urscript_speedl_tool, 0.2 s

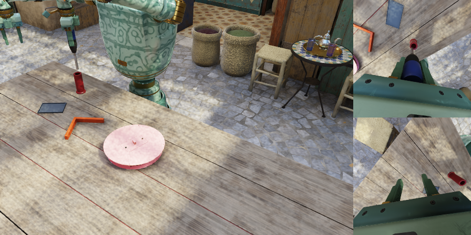R -757 585 1380, -1 100 0, 91 1 41, 50. L -469 565 1335, -1 100 -1, -15 1 99, 37. Base. Camera 836, 1 60 80, 100 -1 0

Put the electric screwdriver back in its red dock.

speedl(in_tool([0.000, 0.000, 0.000, 0.00, 0.00, 0.00]), a=5) # right
rq_move(139) # right
speedl(in_tool([0.014, 0.009, 0.035, 0.00, 0.00, 0.00]), a=5) # left
rq_move(255) # left
set_base([0.000, 0.000, 0.00])
